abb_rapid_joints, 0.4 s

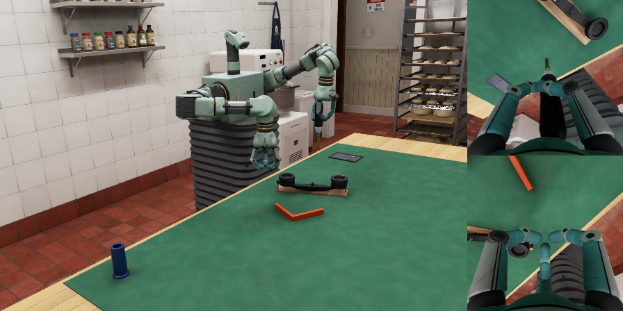R joints 101 61 -103 111 -118 103 12, 449 -334 140, -1 0 -100, -100 -9 1, 12, tips 0 -14 132, 12 7 133, -12 7 133. L joints 117 5 -108 73 -90 105 -65, 515 -12 274, -7 0 -100, -7 -100 0, 28, tips 0 -8 138, -5 -16 143, -41 3 143. Torso joints 303. Base. Camera 1349 -1552 671, -63 72 -30, 76 65 -5
T_ROB_R: MoveAbsJ [101.4,60.8,-103.0,110.8,-118.1,103.1,11.7], vmax, fine, tool0;
T_ROB_R: g_MoveTo 11.6;
T_ROB_R: Set_thumb [0.0,-13.7,132.4];
T_ROB_R: Set_index [12.0,7.2,132.6];
T_ROB_R: Set_middle [-11.9,6.9,132.6];
T_ROB_L: MoveAbsJ [116.6,5.3,-108.0,72.6,-89.9,105.0,-65.4], vmax, fine, tool0;
T_ROB_L: g_MoveTo 28.2;
T_ROB_L: Set_thumb [0.0,-7.9,137.5];
T_ROB_L: Set_index [-4.6,-16.3,142.8];
T_ROB_L: Set_middle [-41.5,2.6,143.2];
Set_torso [302.6];
Set_base [0.0,0.0,0.0];

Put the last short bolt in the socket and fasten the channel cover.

T_ROB_R: MoveAbsJ [101.5,60.6,-103.0,110.9,-118.2,103.2,12.0], vmax, fine, tool0;
T_ROB_R: Set_index [11.6,7.1,132.5];
T_ROB_R: Set_middle [-12.0,6.8,132.5];
T_ROB_L: MoveAbsJ [116.8,5.4,-108.0,72.5,-89.8,105.3,-65.8], vmax, fine, tool0;
T_ROB_L: g_MoveTo 13.3;
T_ROB_L: Set_thumb [0.0,-17.5,129.3];
T_ROB_L: Set_index [-26.9,15.4,114.4];
T_ROB_L: Set_middle [2.6,1.1,127.6];
Set_base [-0.1,-98.0,0.1];
